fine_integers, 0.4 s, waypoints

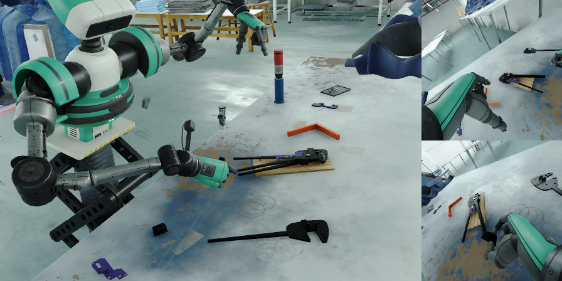R 511 -1 73, -32 80 -50, 94 22 -25, 8, tips 17 31 106, 18 64 107, 6 45 62, -10 43 56, -22 41 51. L 445 370 318, 2 -21 -98, -99 14 -5, 67, tips 15 9 124, 15 -103 125, 6 -43 75, -10 -40 66, -21 -39 60. Base. Camera 1123 -990 720, -49 76 -43, 86 51 -9
51090,-88,7251,-14471,-15818,-5338,797,1722,3138,10560,1786,6377,10675,638,4495,6238,-1000,4287,5597,-2172,4146,5073,44474,36965,31791,19665,-22752,2667,6744,1528,921,12398,1512,-10321,12455,600,-4326,7461,-968,-4003,6598,-2085,-3879,6004,0,0,0

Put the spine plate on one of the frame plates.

52334,1453,8359,-14068,-12645,-6176,0,1843,3729,10345,1906,5725,10393,638,4497,6229,-1012,4313,5580,-2115,4104,5132,48136,30226,26993,16663,-22911,5612,4406,1546,-676,11956,1518,-8441,11664,602,-4325,7451,-951,-3968,6672,-2056,-3885,5994,0,0,0
